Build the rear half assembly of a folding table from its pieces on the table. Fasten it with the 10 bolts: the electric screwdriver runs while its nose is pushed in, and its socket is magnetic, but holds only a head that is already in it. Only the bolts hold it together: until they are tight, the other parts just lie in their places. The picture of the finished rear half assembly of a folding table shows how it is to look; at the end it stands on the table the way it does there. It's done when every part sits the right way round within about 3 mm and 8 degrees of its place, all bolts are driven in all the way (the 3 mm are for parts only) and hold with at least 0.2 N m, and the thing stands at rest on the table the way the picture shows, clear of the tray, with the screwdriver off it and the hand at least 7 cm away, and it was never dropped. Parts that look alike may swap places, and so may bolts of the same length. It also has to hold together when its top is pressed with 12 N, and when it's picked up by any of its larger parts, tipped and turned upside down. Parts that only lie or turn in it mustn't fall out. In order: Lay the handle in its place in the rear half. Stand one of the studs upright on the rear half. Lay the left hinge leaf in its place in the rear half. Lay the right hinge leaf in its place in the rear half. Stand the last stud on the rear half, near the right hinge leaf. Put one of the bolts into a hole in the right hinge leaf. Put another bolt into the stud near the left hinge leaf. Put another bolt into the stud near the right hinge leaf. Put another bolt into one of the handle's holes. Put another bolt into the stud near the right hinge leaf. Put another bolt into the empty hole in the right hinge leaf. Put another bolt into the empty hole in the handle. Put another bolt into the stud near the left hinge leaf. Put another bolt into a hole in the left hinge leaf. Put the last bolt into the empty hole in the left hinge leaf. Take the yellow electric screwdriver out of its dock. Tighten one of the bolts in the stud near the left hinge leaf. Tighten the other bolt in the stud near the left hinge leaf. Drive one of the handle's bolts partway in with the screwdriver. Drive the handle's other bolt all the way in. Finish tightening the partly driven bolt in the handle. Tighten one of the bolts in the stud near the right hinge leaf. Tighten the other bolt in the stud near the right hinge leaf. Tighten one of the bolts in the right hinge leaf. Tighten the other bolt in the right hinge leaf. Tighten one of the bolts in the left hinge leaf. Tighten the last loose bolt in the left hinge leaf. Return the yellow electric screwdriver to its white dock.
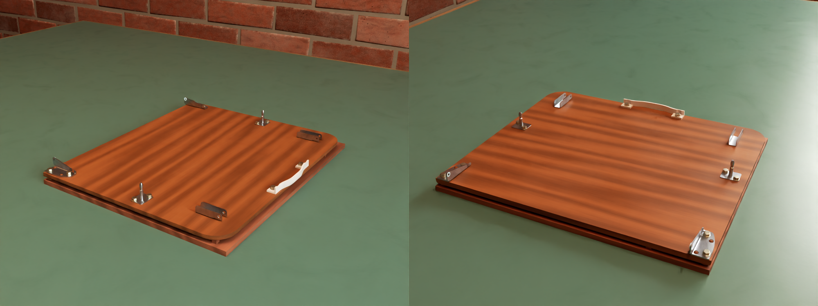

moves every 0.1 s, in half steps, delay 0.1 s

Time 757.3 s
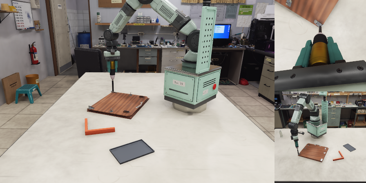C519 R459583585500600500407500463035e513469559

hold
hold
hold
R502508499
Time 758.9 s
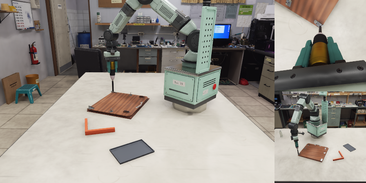C519 R459583585500600500407500463035e513469559

hold
hold
hold
hold
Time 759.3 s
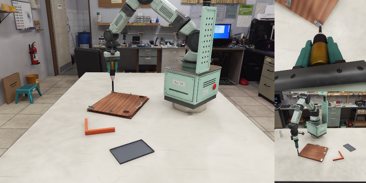C519 R459584585500600500407500463035e513469559

R502508499
hold
hold
hold
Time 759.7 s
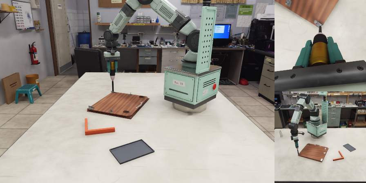C519 R459584585500600500407500463035e513469559

R502508499
hold
hold
hold
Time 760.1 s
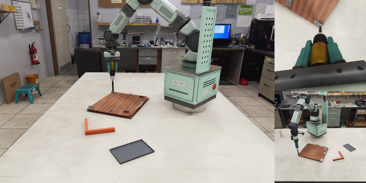C519 R459584585500600500407500462035e513469559

hold
hold
hold
R502508499
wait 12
R502506499500498500500
R502502499500494500500
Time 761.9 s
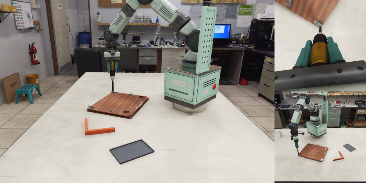C519 R459584585500600500407500462035e513469559

R502500499500492500500
R502498499499492498500
R501494502499494498500
R501490502
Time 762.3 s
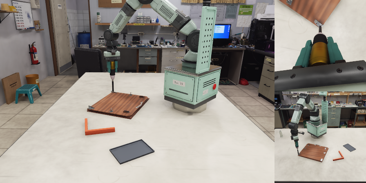C519 R459583585500600500409500458035e513469560

R500488500500498500500
hold
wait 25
R500496500
R500480500
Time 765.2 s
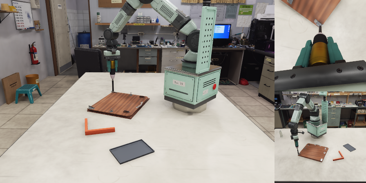C519 R460582585500600500410500456035e514468560

R504462503
R526456523
R553458544
R571462560
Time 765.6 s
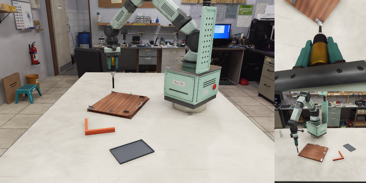C519 R462576587500600500410500456035e518464560

R576468561
R578472565
R577472563
R579472567
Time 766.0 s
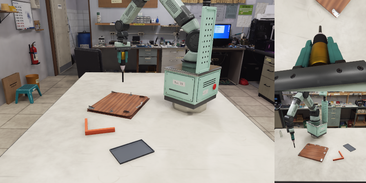C519 R478569600500600500410500456035e528457565

R579476567
R579478567
R580478564
R581478566
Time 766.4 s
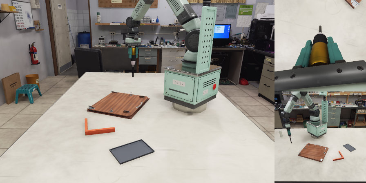C519 R495564614500600500410500456035e539452571

R581480566
R580480569
R580480569
R581482570
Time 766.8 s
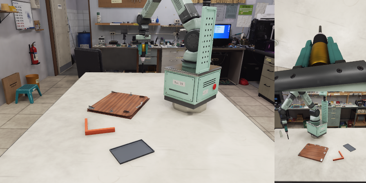C519 R512560628500600500410500456035e547450576

R580484569
R581486568
R581486566
R582488569
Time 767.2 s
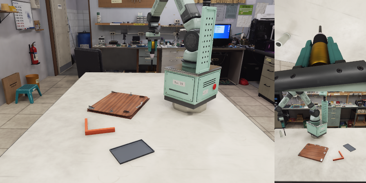C519 R530556643500600499410500456035e554450582

R581490566
R581490568
R581490568
R581492566
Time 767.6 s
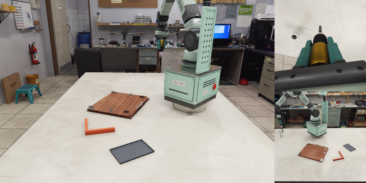C519 R548554658500600499410500456035e561453590

R581492568
R574494562
R563498555
R547506541
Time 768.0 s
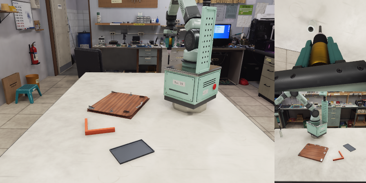C519 R565553672500600499410500456035e568458599

R533516528
R516520514
R505520504
R498512501
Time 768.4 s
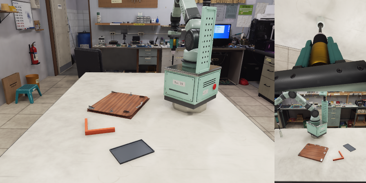C519 R573556678500600499410500457035e571463605

hold
hold
hold
hold
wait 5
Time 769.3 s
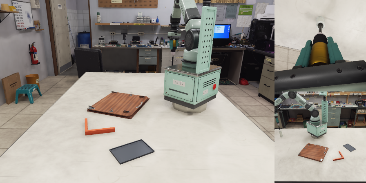C519 R573558678500600500410500456035e571463605

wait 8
R500508500
R500524500
R500542500
R498556501
R500564500
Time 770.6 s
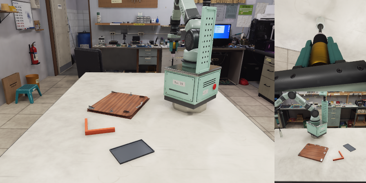C519 R573563678500600500410500456035e570465607

R500568500
R500562500
R500554500
R500538500
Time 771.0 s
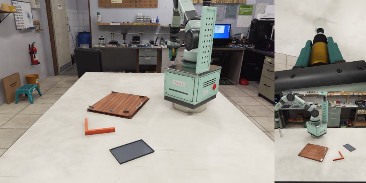C519 R572578678500600499410500456035e570471612

R500526500
R500514500
hold
hold
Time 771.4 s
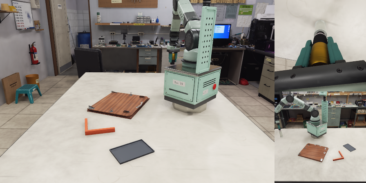C519 R573584678500600500410500456035e570475615

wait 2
R500498500
R500502500
R500504500
R500504500
R500504500
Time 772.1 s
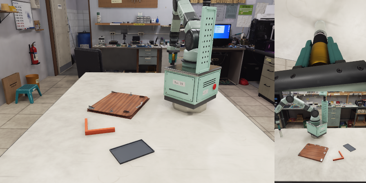C519 R573585678500600500410500456035e570475615

R500504500
R500504500
R500498500
hold
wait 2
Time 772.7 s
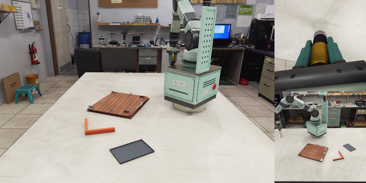C519 R572586678500600500410500456035e570476615

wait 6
R501498502500500500530
hold
hold
hold
hold
hold
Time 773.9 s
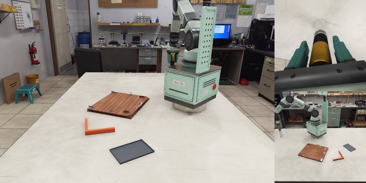C519 R573586678500600500410500456064e570476615

R499492498
R499476498
R500454500
R500434500
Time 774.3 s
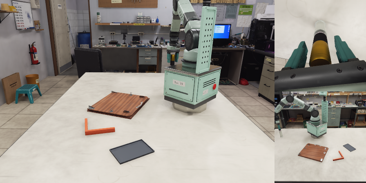C519 R573584678500600500410500456065e570474614

R500424500
R500426500
R503436501
R503448501
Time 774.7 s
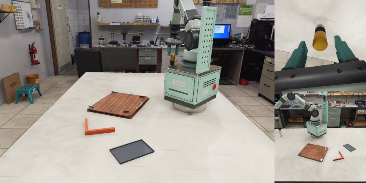C519 R572568678500600500410500456065e570467609

R500460500
R498472501
R500486500
hold
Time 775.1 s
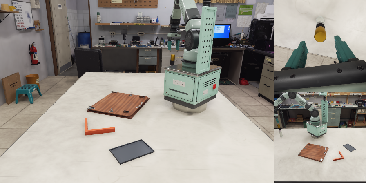C519 R573559678500600500410500456065e571464606

R500500500
hold
hold
hold
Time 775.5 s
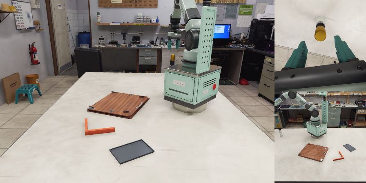C519 R573558678500600500410500456065e571463606

hold
hold
hold
hold
